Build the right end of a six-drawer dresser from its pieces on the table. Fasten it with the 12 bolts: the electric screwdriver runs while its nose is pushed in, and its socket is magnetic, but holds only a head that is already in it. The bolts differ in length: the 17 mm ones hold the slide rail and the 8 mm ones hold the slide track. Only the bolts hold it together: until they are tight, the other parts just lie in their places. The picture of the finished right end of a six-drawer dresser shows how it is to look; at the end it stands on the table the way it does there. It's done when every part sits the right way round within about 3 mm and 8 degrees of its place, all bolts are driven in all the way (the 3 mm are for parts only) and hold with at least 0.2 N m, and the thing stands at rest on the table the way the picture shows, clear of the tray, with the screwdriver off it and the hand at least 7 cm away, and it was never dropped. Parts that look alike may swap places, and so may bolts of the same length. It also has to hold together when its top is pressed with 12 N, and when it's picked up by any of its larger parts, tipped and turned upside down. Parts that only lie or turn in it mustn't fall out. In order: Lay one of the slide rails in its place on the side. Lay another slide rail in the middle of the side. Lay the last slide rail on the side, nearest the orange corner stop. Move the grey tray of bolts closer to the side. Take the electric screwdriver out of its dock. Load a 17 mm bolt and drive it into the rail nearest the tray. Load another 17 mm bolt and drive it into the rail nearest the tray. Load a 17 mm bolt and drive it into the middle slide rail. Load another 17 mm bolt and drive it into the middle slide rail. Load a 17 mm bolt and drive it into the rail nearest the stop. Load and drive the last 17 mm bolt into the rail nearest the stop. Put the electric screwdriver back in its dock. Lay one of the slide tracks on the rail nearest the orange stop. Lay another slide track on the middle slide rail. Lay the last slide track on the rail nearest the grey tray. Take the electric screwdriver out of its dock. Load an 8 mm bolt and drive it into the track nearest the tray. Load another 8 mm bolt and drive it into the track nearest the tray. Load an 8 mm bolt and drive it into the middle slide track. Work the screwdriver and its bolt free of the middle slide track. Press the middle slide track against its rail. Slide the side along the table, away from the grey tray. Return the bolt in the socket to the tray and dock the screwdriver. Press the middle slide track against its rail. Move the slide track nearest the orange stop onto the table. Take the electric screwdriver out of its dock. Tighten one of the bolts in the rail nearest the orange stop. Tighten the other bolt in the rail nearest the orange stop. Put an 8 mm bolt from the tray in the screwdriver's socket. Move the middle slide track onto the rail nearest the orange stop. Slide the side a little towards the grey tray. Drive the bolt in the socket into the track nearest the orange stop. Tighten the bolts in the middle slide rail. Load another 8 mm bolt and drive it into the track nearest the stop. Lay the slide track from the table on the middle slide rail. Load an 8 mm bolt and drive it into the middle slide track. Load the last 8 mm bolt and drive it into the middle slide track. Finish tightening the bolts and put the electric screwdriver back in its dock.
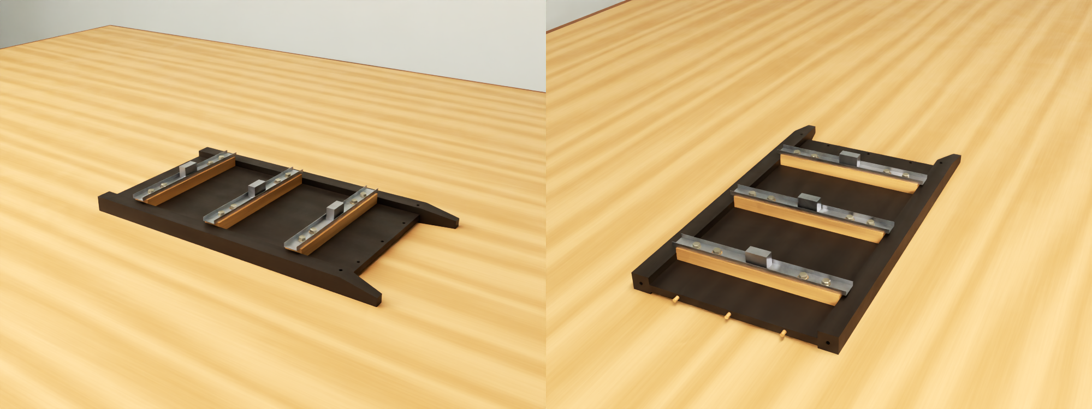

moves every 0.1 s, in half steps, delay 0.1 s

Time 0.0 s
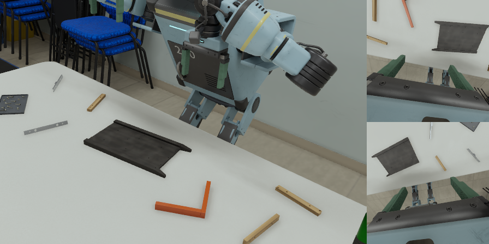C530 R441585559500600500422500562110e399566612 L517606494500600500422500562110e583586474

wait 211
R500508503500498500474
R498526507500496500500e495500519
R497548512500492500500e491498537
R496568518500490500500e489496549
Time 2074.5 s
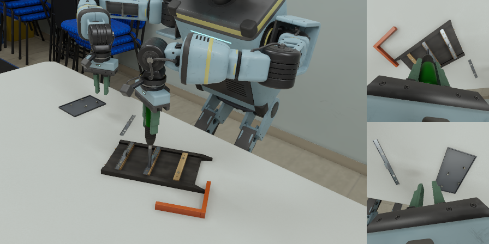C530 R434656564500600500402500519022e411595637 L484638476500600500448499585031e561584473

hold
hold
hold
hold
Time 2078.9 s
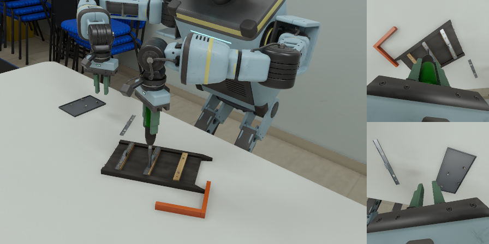C530 R434656564500600500402500519022e411595637 L484638476500600500448499585031e561584473

hold
hold
hold
hold
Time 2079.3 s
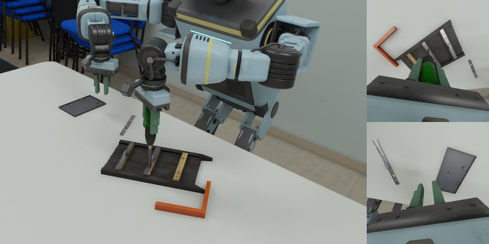C530 R434656564500600500402500519022e411595637 L484638476500600500448499585031e561584473

hold
hold
hold
hold
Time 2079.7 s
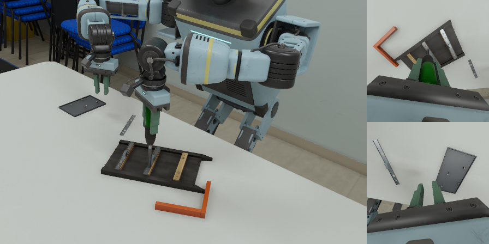C530 R434656564500600500402500519022e411595637 L484638476500600500448499585031e561584473

hold
hold
hold
hold
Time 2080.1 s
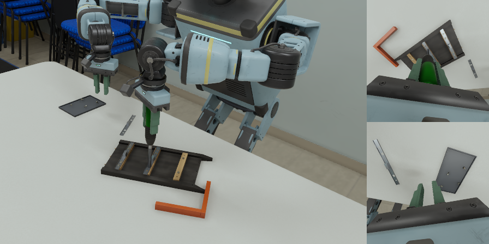C530 R434656564500600500402500519022e411595637 L484638476500600500448499585031e561584473

hold
hold
hold
hold
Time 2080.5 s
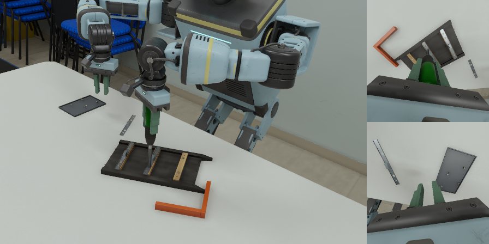C530 R434656564500600500402500519022e411595637 L484638476500600500448499585031e561584473

hold
hold
hold
hold
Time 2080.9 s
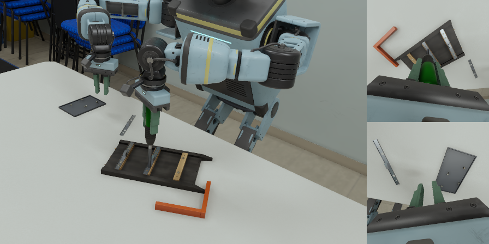C530 R434656564500600500402500519022e411595637 L484638476500600500448499585031e561584473

hold
hold
hold
hold
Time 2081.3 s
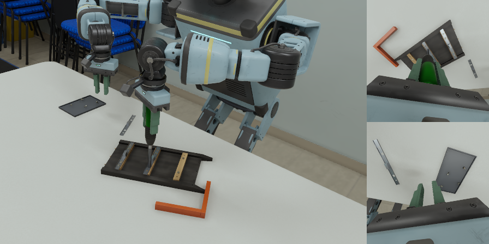C530 R434656564500600500402500519022e411595637 L484638476500600500448499585031e561584473

hold
hold
hold
hold
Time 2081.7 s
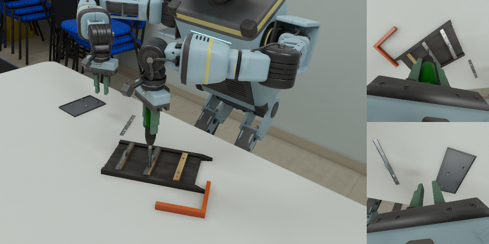C530 R434656564500600500402500519022e411595637 L484638476500600500448499585031e561584473

hold
L502502499
L503502498500500503500
L506502498501500504500
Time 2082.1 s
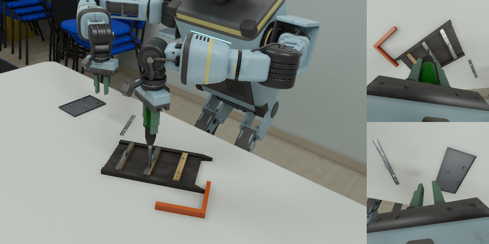C530 R434656564500600500402500519022e411595637 L484638476499600500448499585031e561584473

L508502497501500507500
L506502498
L503502498500500503500
hold
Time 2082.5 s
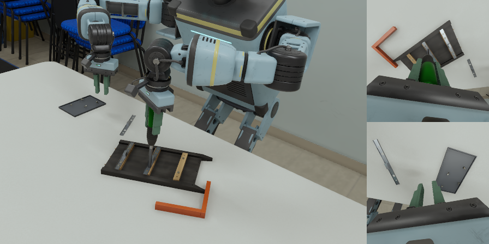C530 R434656564500600500402500519022e411595637 L485638476495600501448496585031e565585471

hold
hold
hold
hold
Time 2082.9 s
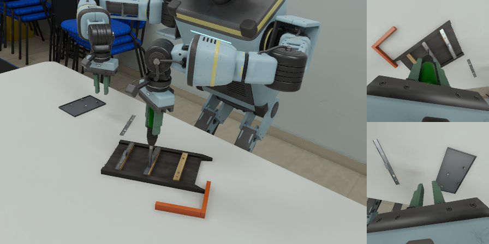C530 R434656564500600500402500519022e411595637 L485638476495600502448496585031e565585471

hold
hold
hold
hold
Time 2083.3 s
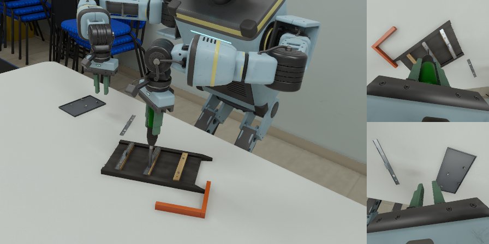C530 R434656564500600500402500519022e411595637 L485638476495600502448496585031e565585471

hold
hold
hold
hold
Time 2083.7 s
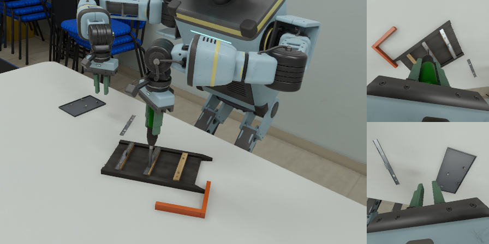C530 R434656564500600500402500519022e411595637 L485638476495600502448496585031e565585471

hold
hold
hold
hold
